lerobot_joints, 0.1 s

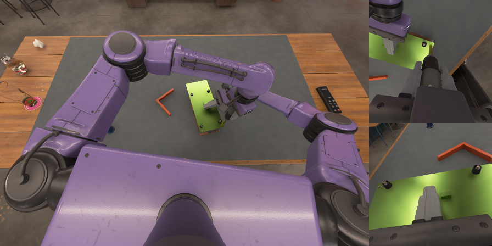R joints 64 37 83 74 125 73 -128, 462 -57 88, -33 81 -48, 92 38 0, 0. L joints 95 -7 83 86 -54 -100 63, 369 -148 231, 0 1 -100, -86 -50 0, 33. Torso joints 802. Base. Camera 104 8 732, 36 5 -93, 14 -99 0
{"right_j1.pos": 64.3, "right_j2.pos": 37.4, "right_j3.pos": 82.9, "right_j4.pos": 73.6, "right_j5.pos": 125.4, "right_j6.pos": 72.9, "right_j7.pos": -127.7, "right_grip.pos": 0, "left_j1.pos": 95.1, "left_j2.pos": -6.6, "left_j3.pos": 82.9, "left_j4.pos": 86.1, "left_j5.pos": -53.6, "left_j6.pos": -99.9, "left_j7.pos": 63.2, "left_grip.pos": 36, "t1.pos": 801.8, "forward.pos": 0.0, "left.pos": 0.0, "turn_left.pos": 0.0}

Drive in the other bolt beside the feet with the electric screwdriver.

{"right_j1.pos": 64.2, "right_j2.pos": 37.1, "right_j3.pos": 82.7, "right_j4.pos": 73.2, "right_j5.pos": 125.1, "right_j6.pos": 72.9, "right_j7.pos": -127.6, "right_grip.pos": 0, "left_j1.pos": 94.8, "left_j2.pos": -6.7, "left_j3.pos": 82.8, "left_j4.pos": 85.8, "left_j5.pos": -53.6, "left_j6.pos": -99.8, "left_j7.pos": 63.0, "left_grip.pos": 25, "t1.pos": 801.2, "forward.pos": -0.1, "left.pos": 0.0, "turn_left.pos": 0.0}
